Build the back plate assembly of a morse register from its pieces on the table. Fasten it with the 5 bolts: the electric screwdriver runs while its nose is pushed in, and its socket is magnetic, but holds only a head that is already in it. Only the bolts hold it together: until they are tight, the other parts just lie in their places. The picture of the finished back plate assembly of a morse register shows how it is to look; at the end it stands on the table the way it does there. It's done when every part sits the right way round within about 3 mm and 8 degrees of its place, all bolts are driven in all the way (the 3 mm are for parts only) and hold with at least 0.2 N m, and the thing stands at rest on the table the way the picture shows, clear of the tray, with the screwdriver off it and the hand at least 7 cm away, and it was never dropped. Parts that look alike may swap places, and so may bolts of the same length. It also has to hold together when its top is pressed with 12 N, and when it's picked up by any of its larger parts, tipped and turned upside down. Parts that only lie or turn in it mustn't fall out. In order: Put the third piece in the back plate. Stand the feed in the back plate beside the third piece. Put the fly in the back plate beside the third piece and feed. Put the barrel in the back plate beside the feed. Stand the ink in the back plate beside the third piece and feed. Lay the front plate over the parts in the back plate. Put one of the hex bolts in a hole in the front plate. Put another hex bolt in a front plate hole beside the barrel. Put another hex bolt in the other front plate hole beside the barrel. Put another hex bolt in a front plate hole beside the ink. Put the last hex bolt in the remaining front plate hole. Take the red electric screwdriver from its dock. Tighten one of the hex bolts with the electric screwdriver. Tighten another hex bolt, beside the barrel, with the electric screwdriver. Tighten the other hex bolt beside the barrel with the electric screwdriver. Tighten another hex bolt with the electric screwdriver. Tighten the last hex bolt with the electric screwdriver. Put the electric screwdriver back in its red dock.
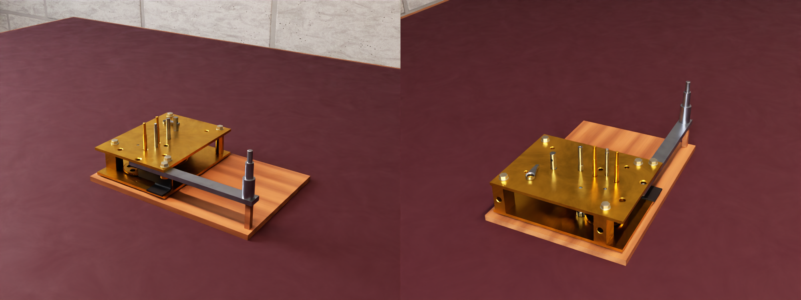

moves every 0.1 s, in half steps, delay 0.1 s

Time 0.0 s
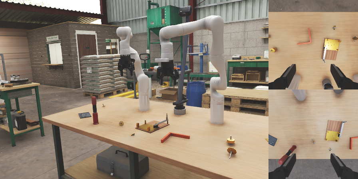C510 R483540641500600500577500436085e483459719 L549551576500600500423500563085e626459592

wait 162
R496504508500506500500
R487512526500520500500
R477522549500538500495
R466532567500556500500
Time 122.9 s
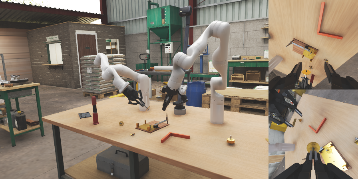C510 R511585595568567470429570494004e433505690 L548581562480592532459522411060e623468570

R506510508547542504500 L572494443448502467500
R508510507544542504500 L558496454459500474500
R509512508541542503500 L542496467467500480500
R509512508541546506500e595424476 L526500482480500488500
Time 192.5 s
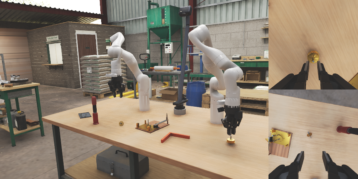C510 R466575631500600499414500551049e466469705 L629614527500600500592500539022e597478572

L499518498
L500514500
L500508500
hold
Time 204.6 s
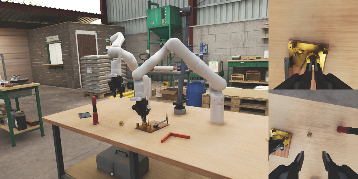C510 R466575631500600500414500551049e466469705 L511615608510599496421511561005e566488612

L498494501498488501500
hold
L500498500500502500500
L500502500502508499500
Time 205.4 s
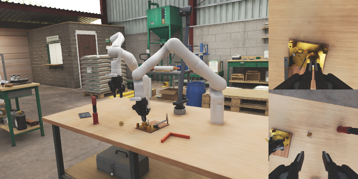C510 R466575631500600500414500551049e466469705 L511614608511599496424511564005e566488612

L502502499502514499500
L500502500500512500500
L501502502500508500500
hold
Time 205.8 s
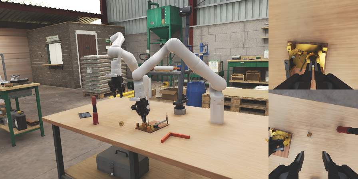C510 R466575631500600500414500551049e466469705 L511615608510599495429511570005e566489611

hold
L500500500
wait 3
L500498500500498500500
L500498500500492500500
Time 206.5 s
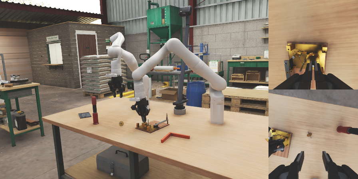C510 R466575631500600500414500551049e466469705 L511615608510599495429511570005e566489611

L500496500498484501500
L500496500498476501500
L500496500498476501500
L500496500498480501500
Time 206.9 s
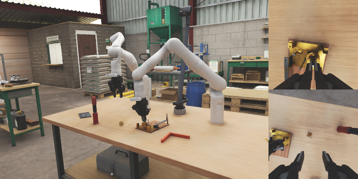C510 R466575631500600500414500551049e466469705 L511614608511599496420511559005e566488612

L500498500498488501500
L500498500
L499500498
L497500500500502500500
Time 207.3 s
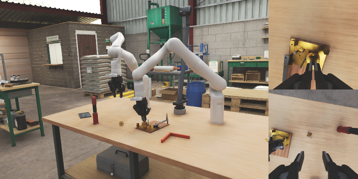C510 R466575631500600500414500551049e466469705 L511614608510599496417511554005e566488613

L499500498500506500500
L499502498502514499500
L499502498502518499500
L500504500502520499500
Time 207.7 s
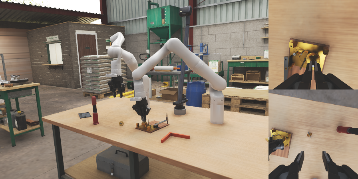C510 R466575631500600500414500551049e466469705 L511614608510599495422511561005e566489612

L501504502502518499500
L501504502502516499500
L501506502502512499500
hold
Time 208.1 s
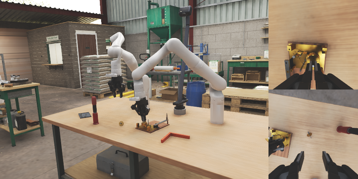C510 R466575631500600499414500551049e466469705 L511614608510599495429511570005e566489611

hold
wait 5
L503504500500494500500
L503502500500486500500
L503500500498478501500
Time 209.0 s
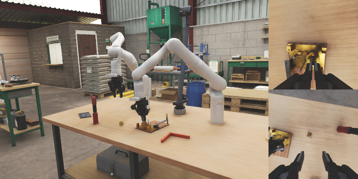C510 R466575631500600500414500551049e466469705 L511614608510599495428511568005e566489611

L503498500498474501500
L502496499498478501500e501496514
L500494500498486501500
L498496501500492500500
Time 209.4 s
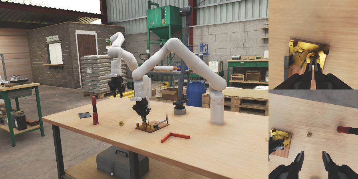C510 R466575631500600500414500551049e466469705 L511614608510599496418511557005e566488612

hold
hold
L502500499500502500500
L501500502500506500500
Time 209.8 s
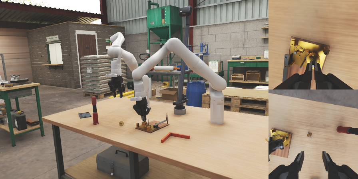C510 R466575631500600500414500551049e466469705 L511614608510599496417511554005e566488613

L501502502500512500500
L500502500500514500500
L500502500502516499500
L500502500502516499500
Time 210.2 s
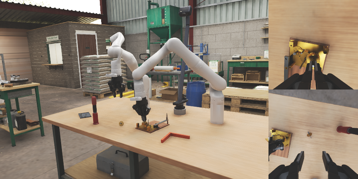C510 R466575631500600500414500551049e466469705 L511614608510599495421511561005e566488612

L498502501502516499500
L500502500502514499500
L500502500502510499500
hold
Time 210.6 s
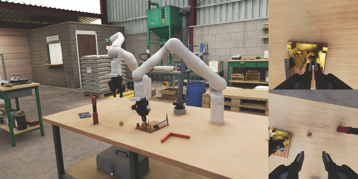C510 R466575631500600500414500551049e466469705 L511615608511599495428511569005e566489611

L500500500500502500500
L500500500
hold
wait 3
L500498500500494500500
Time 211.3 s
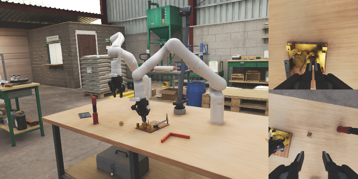C510 R466575631500600500414500551049e466469705 L511615608511599495430511570005e566489611

L498496501498488501500
L498496501498478501500
L498496501497472502500
L500496500497476502500
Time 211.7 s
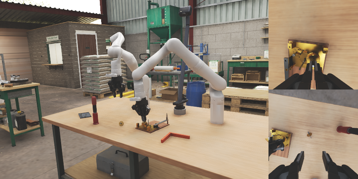C510 R466575631500600500414500551049e466469705 L511615608510599496422511561005e566489612

L502496499498488501500
L500500497500496500500
hold
L499502498502504499500
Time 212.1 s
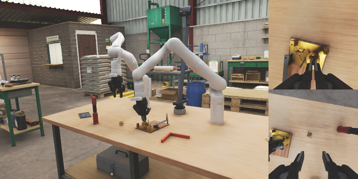C510 R466575631500600500414500551049e466469705 L511614608510599496417511554005e566488613

L500502500502514499500
L502502499502520499500
L502504499502522499500
L502504499502520499500
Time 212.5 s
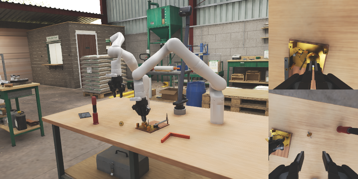C510 R466575631500600500414500551049e466469705 L511614608510599496423511563005e566488612

L502506499502516499500
L502506499502510499500
hold
hold
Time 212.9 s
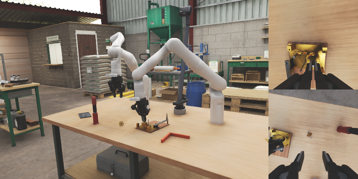C510 R466575631500600499414500551049e466469705 L511614608510599496430510571005e566489610

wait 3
L502506499
L502504499500494500500
L502504499498486501500
L502500499497478502500
L500498500496472501500
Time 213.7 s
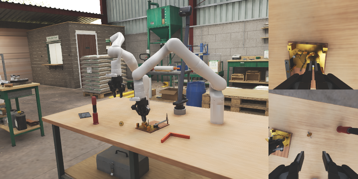C510 R466575631500600500414500551049e466469705 L511614608510599496425510566005e567488611

L500496500497476500500
L498496501500486500500e500500513
L500498500500494500500
L500498503
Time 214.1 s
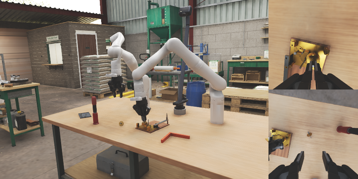C510 R466575631500600500414500551049e466469705 L511614608510599496417511554005e566488613

L500500503500504500500
L498502501500510500500
L498502501500514500500
L500504500502516499500
